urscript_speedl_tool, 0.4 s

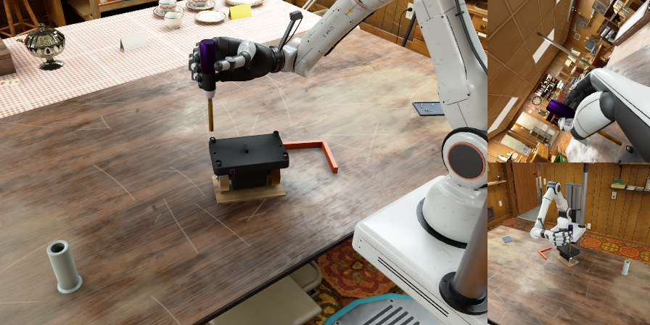R -76 448 966, -41 -16 -90, -91 -4 42, 27, tips 21 41 176, 29 90 177, 6 88 178, -17 87 172, -39 88 155. Camera 766, 0 60 80, 100 0 0

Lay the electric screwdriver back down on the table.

speedl(in_tool([0.000, 0.000, 0.000, 0.00, 0.00, 0.00]), a=5)
rq_move(231)
set_thumb([0.000, 0.000, 0.000])
set_index([0.000, 0.000, 0.000])
set_middle([0.000, 0.000, 0.000])
set_ring([0.000, 0.000, 0.000])
set_little([0.000, 0.000, 0.000])
